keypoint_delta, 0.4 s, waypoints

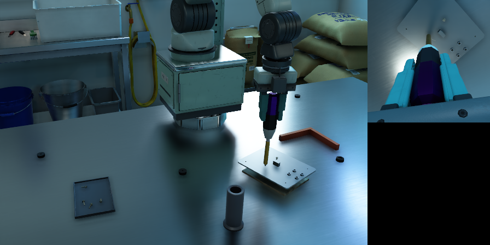R 222 412 876, 0 100 0, 100 0 6, 32. Camera 1364, 0 44 90, 100 1 0

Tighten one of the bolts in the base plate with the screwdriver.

R500504501509499500490499499
